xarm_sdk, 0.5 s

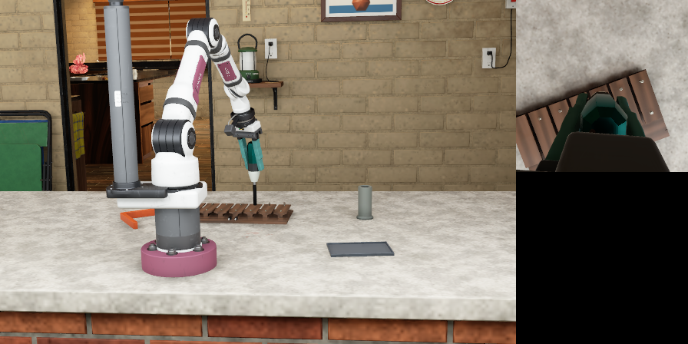R 497 -119 143, 28 -15 -95, -48 -88 -1, 34. Camera -1460 -347 487, 98 11 -18, 11 -99 -2
arm.set_servo_cartesian([497.3, -118.8, 142.9, -179.6, -18.4, -29.0])
arm.set_gripper_position(358)

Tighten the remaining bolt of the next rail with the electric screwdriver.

arm.set_servo_cartesian([497.1, -120.2, 146.2, -179.0, -18.2, -29.2])
arm.set_gripper_position(4)
